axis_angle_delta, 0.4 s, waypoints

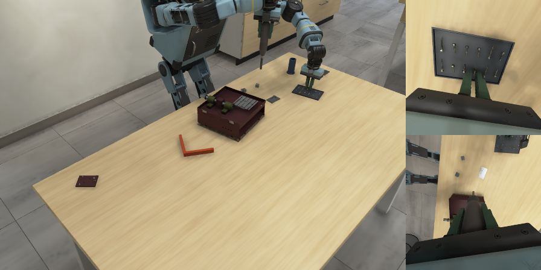R 455 2 1131, 0 -1 -100, 87 49 -1, 36. L 565 310 775, -1 -1 -100, -99 -16 1, 10. Base. Camera 1353 -1272 1768, -56 55 -62, 70 71 0

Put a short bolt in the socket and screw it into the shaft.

right position: 0.0 0.0 0.1; gripper: 0.0
left position: -0.1 -0.1 -0.2; gripper: 0.7
base: 0.0 0.0 0.0
